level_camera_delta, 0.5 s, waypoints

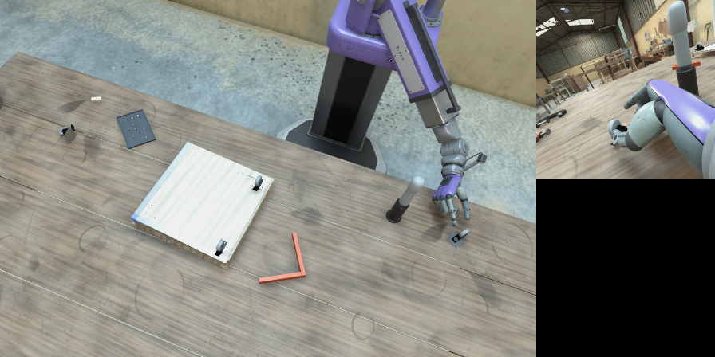R 633 1044 535, 35 41 -84, -85 -24 -47, 26, tips 15 17 122, 15 78 123, 6 36 87, -9 31 78, -18 32 70. Base. Camera 1107, 5 85 53, 100 -5 0

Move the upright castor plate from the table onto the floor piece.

R486484522500500500499t500501500i499500500m500500500r500500500l500500500
